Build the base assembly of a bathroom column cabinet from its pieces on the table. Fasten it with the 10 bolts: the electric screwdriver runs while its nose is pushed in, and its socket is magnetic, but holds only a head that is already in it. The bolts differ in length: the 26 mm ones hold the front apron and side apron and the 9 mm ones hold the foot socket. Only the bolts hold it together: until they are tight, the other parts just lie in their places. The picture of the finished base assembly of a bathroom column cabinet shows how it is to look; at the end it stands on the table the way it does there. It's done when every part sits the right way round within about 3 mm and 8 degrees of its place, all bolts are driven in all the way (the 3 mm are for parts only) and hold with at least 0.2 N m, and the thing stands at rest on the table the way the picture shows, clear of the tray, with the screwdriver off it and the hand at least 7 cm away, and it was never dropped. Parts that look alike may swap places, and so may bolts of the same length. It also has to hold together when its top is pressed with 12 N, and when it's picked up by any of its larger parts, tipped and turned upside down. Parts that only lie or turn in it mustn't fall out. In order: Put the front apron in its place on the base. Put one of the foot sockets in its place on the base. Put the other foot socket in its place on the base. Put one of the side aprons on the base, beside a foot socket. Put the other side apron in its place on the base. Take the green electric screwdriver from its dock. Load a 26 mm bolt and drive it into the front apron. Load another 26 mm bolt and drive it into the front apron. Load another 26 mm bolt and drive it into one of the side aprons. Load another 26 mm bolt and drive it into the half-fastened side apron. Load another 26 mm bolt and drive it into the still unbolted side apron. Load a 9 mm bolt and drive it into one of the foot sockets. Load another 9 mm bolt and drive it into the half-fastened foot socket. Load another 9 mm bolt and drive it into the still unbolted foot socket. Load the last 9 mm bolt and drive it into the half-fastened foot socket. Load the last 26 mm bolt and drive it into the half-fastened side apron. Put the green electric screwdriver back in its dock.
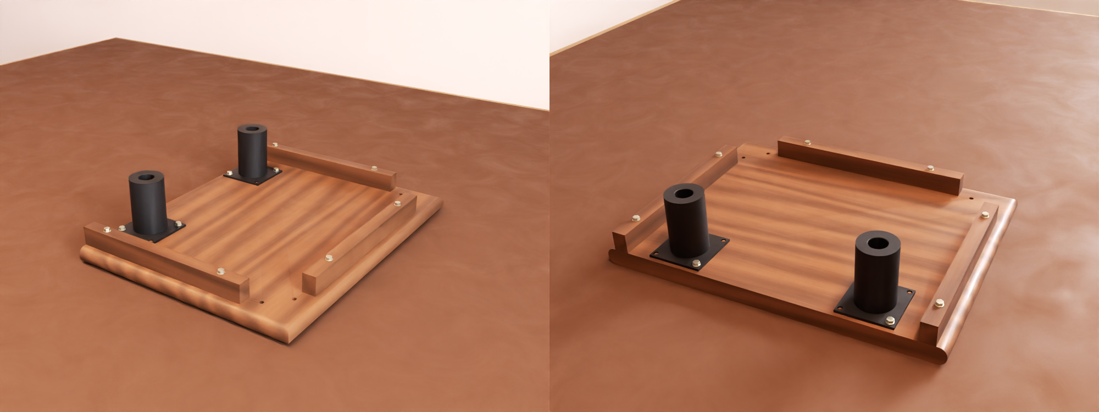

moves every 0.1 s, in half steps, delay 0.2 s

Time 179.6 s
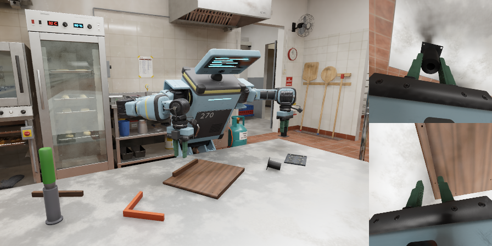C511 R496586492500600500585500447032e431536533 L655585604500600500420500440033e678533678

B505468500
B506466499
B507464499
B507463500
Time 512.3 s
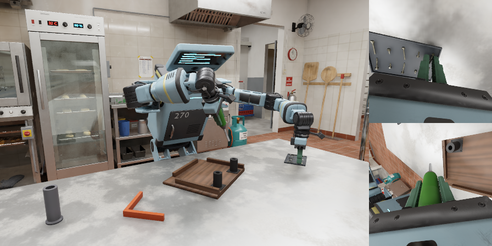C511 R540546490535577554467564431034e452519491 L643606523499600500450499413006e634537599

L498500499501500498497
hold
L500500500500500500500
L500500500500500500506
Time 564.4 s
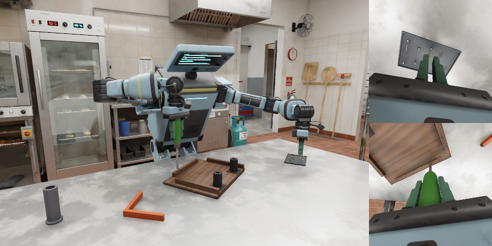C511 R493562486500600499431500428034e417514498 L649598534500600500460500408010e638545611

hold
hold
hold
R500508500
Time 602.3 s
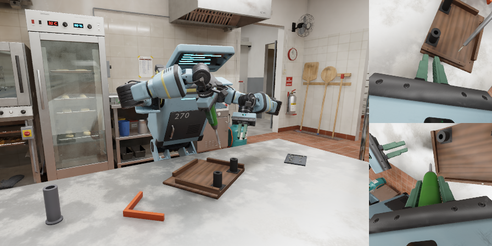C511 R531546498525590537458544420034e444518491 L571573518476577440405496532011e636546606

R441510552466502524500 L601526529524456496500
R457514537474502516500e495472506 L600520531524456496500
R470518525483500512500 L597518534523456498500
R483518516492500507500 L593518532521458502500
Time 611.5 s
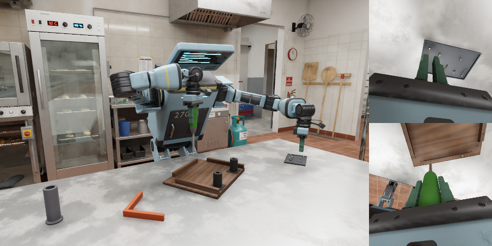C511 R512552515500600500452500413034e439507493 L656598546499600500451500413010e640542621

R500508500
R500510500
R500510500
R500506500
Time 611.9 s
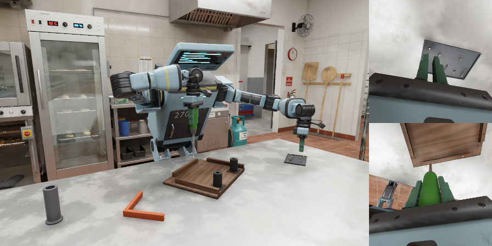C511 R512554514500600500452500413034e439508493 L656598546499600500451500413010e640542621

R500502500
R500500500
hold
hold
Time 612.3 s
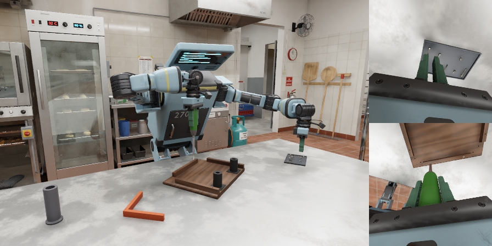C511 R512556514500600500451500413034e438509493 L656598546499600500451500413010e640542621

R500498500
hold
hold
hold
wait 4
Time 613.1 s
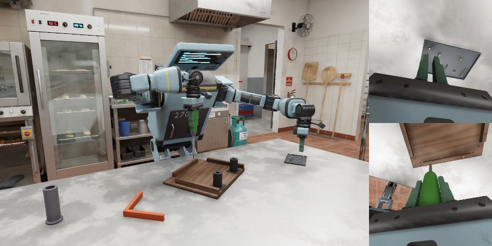C511 R512556514500600500451500413034e438509493 L656598546499600500451500413010e640542621

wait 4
R500502500
R499506502
R497508501
R498506499
R500508500
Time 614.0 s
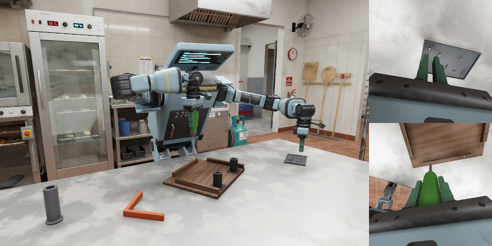C511 R512557514500600500452500413034e438510493 L656598546499600500451500413010e640542621

R500510500
R499510502
R499510502
R501508503
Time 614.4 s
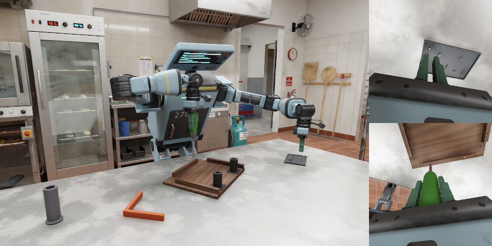C511 R512559514500600500452500413034e438511493 L656598546499600500451500413010e640542621

R502508501
R502508501
R502508501
R500498500
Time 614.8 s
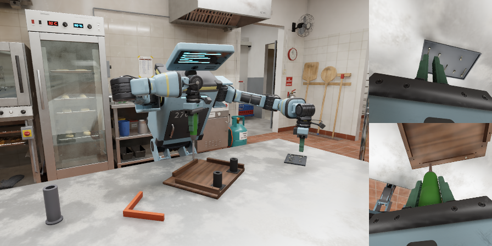C511 R512562515500600500452499413034e438512492 L656598546499600500451500413010e640542621

hold
hold
hold
hold
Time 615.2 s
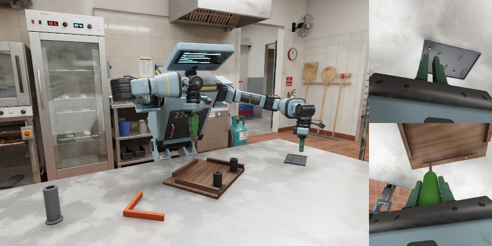C511 R512562514500600500452500413034e438512492 L656598546499600500451500413010e640542621

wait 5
R499502502
R501506503
R502508501
R500508500
hold
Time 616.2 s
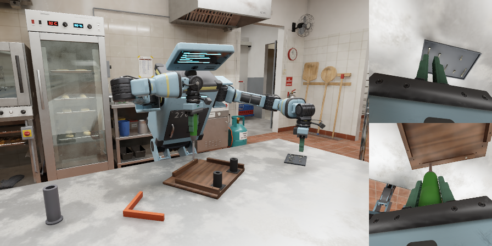C511 R512562515500600499452499413034e439513492 L656598546499600500451500413010e640542621

hold
hold
hold
Re502528496
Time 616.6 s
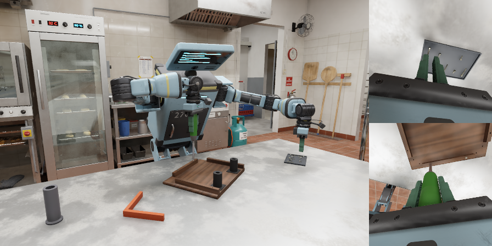C511 R512562515500600499452499413034e439513492 L656598546499600500451500413010e640542621

hold
R500508500
hold
hold
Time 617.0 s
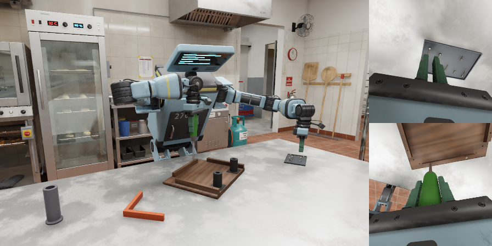C511 R512562515500600499452499413034e439516492 L656598546499600500451500413010e640544621

R502508501
hold
hold
R500508500
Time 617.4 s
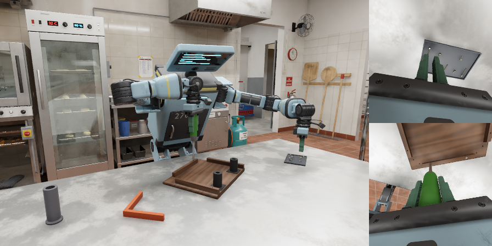C511 R512563515499600499452499413034e439516492 L656598546499600500451500413010e640543621

hold
hold
hold
R499508502
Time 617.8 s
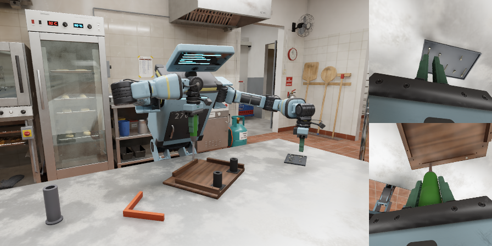C511 R512563515499600499452499413034e439516492 L656598546499600500451500413010e640543621

hold
R500508500
hold
R502508501
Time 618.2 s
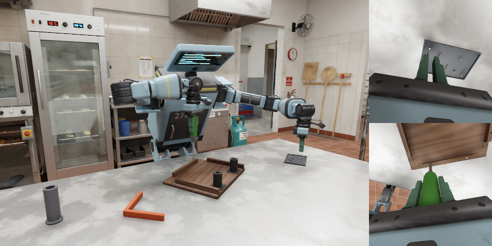C511 R512563515500600499452499413034e439516492 L656598546499600500451500413010e640543621

hold
hold
R500508500
hold
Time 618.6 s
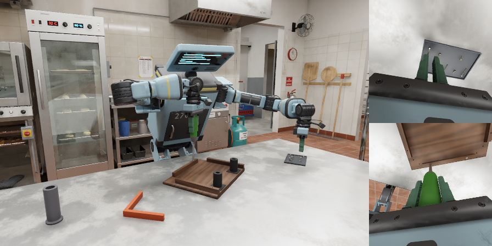C511 R512563515499600499451499413034e439516492 L656598546499600500451500413010e640543621

hold
hold
R500510500
hold
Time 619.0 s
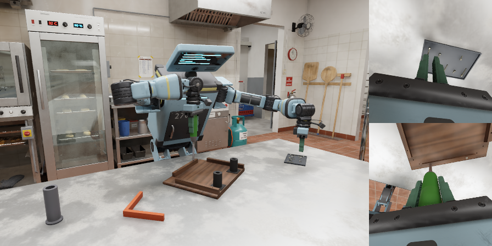C511 R512563515500600499452499413034e439516492 L656598546499600500451500413010e640543621

hold
hold
hold
hold
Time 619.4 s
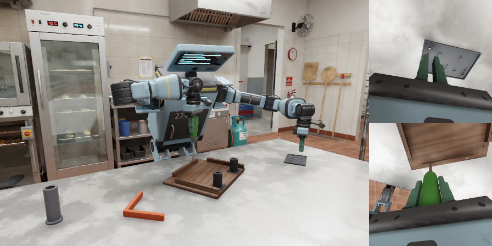C511 R512564515500600499452499413034e439517492 L656598546499600500451500413010e640543621

hold
hold
R502510501
hold
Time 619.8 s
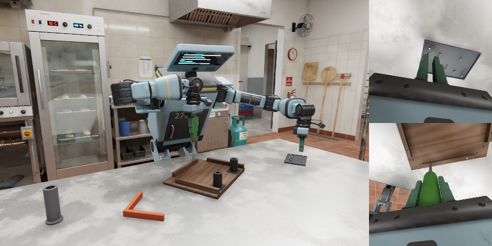C511 R512564515500600499452499413034e439517492 L656598546499600500451500413010e640543621

hold
hold
hold
hold
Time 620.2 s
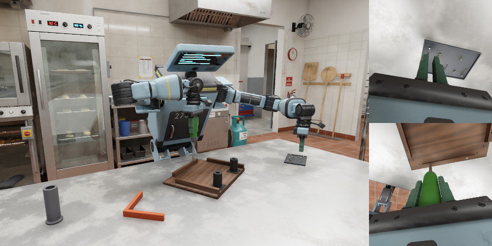C511 R512564515499600499452499413034e439517492 L656598546499600500451500413010e640543621

hold
R500508500
hold
hold
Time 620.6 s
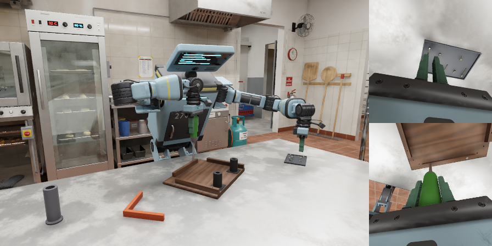C511 R512564515499600499452499413034e439517492 L656598546499600500451500413010e640543621

hold
hold
R500510500
hold
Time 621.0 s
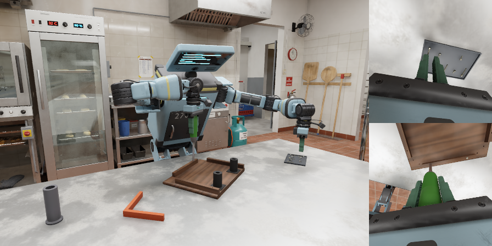C511 R512564515499600499452499413034e439517492 L656598546499600500451500413010e640543621

hold
hold
hold
hold
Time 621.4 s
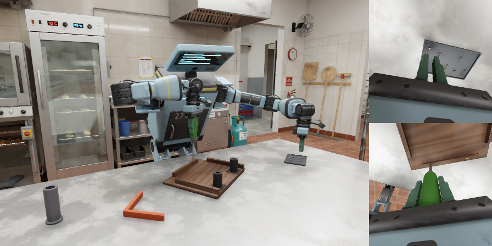C511 R512564514500600499452499412034e439517492 L656598546499600500451500413010e640543621

hold
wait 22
L500504500
L501508503
L502514505
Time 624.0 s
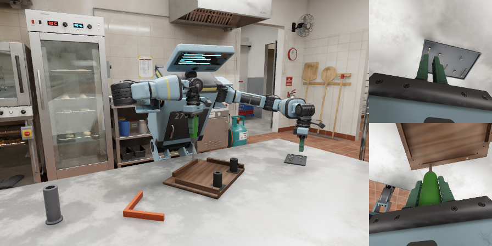C511 R512564514500600499452499413034e439517492 L656598546499600500451500413010e640543621

R501510503 L504520506
L504522506
L505520504
R500508500 L504514502
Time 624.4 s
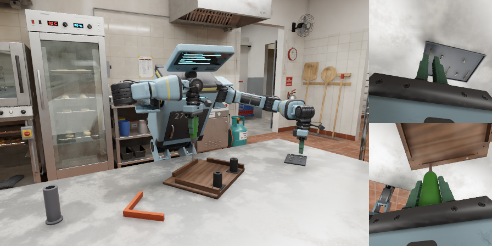C511 R512564515500600499451499413034e439517492 L656602547499600500451500413010e640544622

L500510500
L498506499
hold
hold
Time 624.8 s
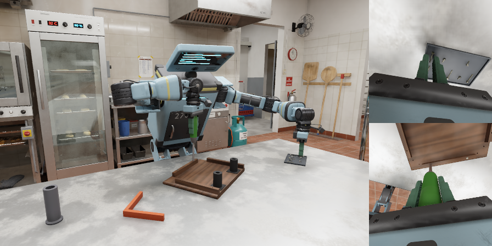C511 R512564515500600499452499413034e439517492 L656604548499600500451500413010e640545623

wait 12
L503502499
L503504499
L501504498
L499502497
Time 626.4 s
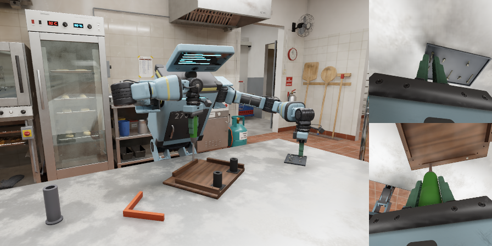C511 R512564515500600499451499413034e439517492 L656605548499600500451500413010e640546623

L499502497
L499504497
L497504496
hold
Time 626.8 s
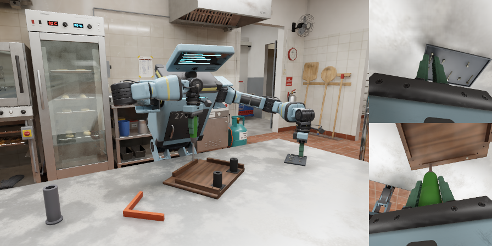C511 R512564515500600499451499413034e439517492 L656605547499600500451500413010e640546622

L499502497
L500502496
L498504495
hold
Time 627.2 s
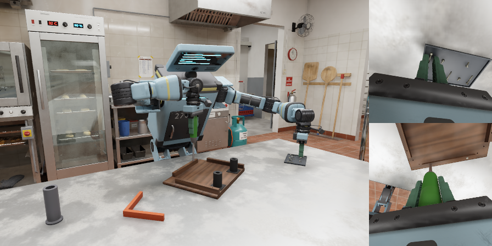C511 R512564515500600499451499413034e439517492 L656606547499600500451500413011e640546622

hold
L499504497498500499500
hold
L499504497500500500497
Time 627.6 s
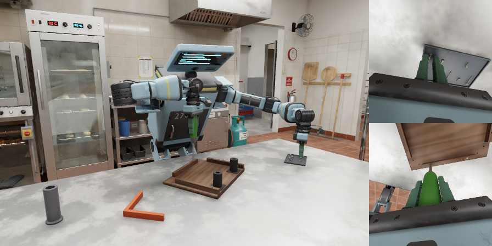C511 R512564515500600499451499413034e439517492 L656606546500600500451500413011e640546621

R502510501
L498506495499500502497
hold
hold
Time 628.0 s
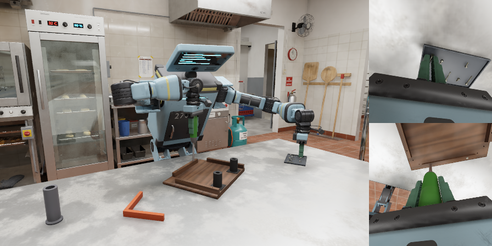C511 R512564515499600499451499413034e439517492 L656606546500600500451500413001e640546621

L500502500
hold
L500502500500500500497
L500504500
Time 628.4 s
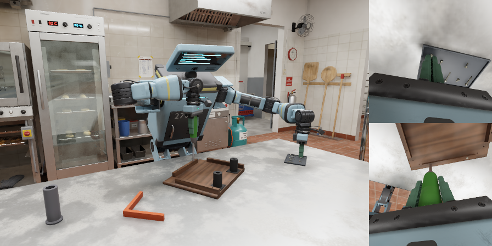C511 R512564515499600499451499413034e439517492 L656606546500600500451500413002e639546621

hold
L500504500500500500506
hold
hold
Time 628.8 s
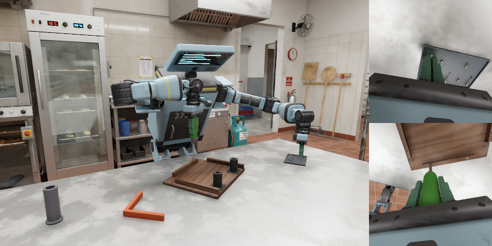C511 R512564515499600499451499413034e439517492 L656606546500600500451500413002e639546621

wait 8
Le478568496
hold
hold
hold
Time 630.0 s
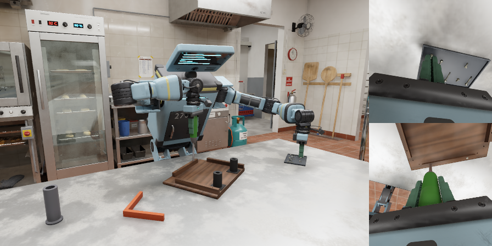C511 R512564515499600499451499413034e439517492 L656606545500600499450499413002e638550621

R500508500
hold
R500506500503496499500 L502502501
R502498501501494498500 L502496501
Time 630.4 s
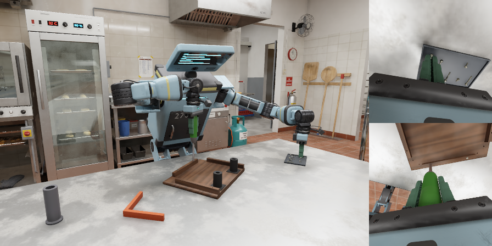C511 R512564515500600499451499413034e439517492 L656606546500600500451500413002e637555621

R502464501 L502484501
R501428503 L501470498
R499436502 L500464500
R499474502 L501464503
